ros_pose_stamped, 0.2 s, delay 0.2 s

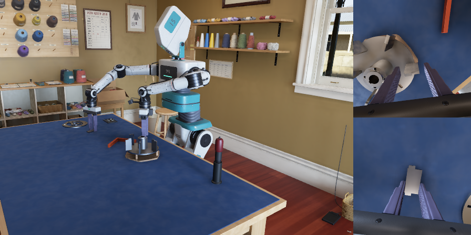R 578 -288 13, 0 0 -100, 41 -91 0, 32. L 433 208 90, 0 0 -100, -60 -80 0, 58. Base. Camera 1181 1606 622, -55 -79 -26, -83 56 3
right_pose: {position: {x: 0.5784, y: -0.2876, z: 0.0127}, orientation: {x: 0.978, y: 0.209, z: -0.001, w: 0.001}}
right_gripper: {position: 0.0324}
left_pose: {position: {x: 0.4329, y: 0.2082, z: 0.0896}, orientation: {x: -0.948, y: 0.319, z: 0.000, w: 0.002}}
left_gripper: {position: 0.0577}
base: {forward: 0.0000, left: 0.0000, turn_left: 0.000}

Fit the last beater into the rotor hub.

right_pose: {position: {x: 0.5784, y: -0.2876, z: 0.0141}, orientation: {x: 0.978, y: 0.209, z: 0.000, w: 0.000}}
right_gripper: {position: 0.0226}
left_pose: {position: {x: 0.4330, y: 0.2078, z: 0.0912}, orientation: {x: -0.948, y: 0.319, z: 0.000, w: 0.002}}
base: {forward: 0.0001, left: 0.0000, turn_left: 0.000}
